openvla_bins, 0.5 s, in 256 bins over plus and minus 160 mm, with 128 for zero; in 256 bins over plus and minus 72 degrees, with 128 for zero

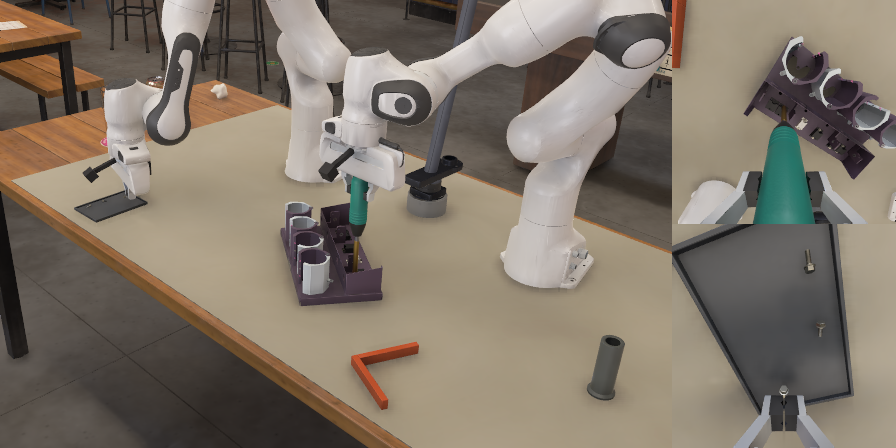R -513 -78 1972, -5 89 46, -51 -42 75, 2. L 47 -66 1584, -5 89 45, -71 -34 61, 36. Camera 888, 4 -89 -46

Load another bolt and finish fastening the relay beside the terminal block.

128 123 126 126 132 129 0 128 129 129 128 128 128 84
